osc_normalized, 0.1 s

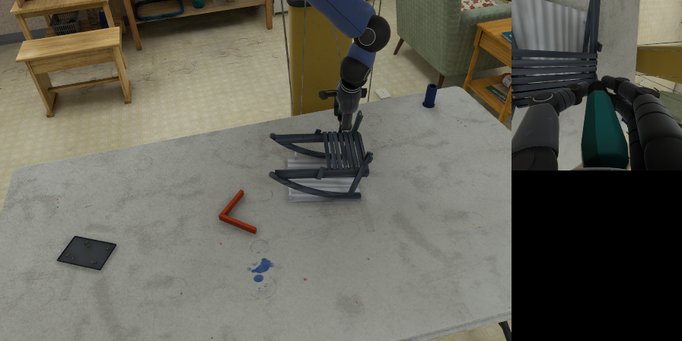R 787 -245 225, -45 10 -89, -86 21 46, 18, tips 0 -23 176, 15 17 177, -15 18 177. Base. Camera 1865 -703 1038, -74 11 -66, 21 97 -7

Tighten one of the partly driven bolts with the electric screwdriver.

[0.000, 0.000, 0.000, 0.000, 0.000, 0.000, 0.97, 0.000, 0.000, 0.000, 0.000, 0.000, 0.000, 0.000, 0.000, 0.000, 0.000, 0.000, 0.000]
